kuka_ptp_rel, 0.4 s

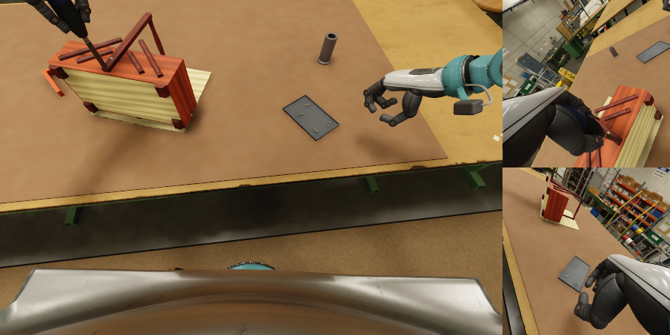R joints 40 58 -23 113 75 -73 1, 490 -271 894, -8 12 -99, 82 57 0, 5, tips 18 33 106, 18 62 108, 7 44 74. L joints 75 50 -30 87 73 -89 -11, 593 341 1042, 4 2 -100, -84 55 -3, 24, tips 18 -18 124, 24 -58 125, 5 -56 125. Torso joints 241. Base. Camera 159 1 1275, 46 1 -89, 2 -100 0

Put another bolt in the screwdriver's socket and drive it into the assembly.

R: PTP_REL {A1 -0.18, A2 0.15, A3 0.13, A4 0.13, A5 0.09, A6 0.11, A7 -0.01}
R: GRIP(5.0)
L: PTP_REL {A1 1.24, A2 -0.30, A3 -0.05, A4 -0.37, A5 0.06, A6 -0.98, A7 0.17}
L: GRIP(9.3)
L: SET_thumb({thumb_x -0.8, thumb_y 6.8, thumb_z 2.7})
L: SET_index({index_x 0.2, index_y -3.4, index_z 1.1})
L: SET_middle({middle_x 0.7, middle_y -2.5, middle_z 1.1})
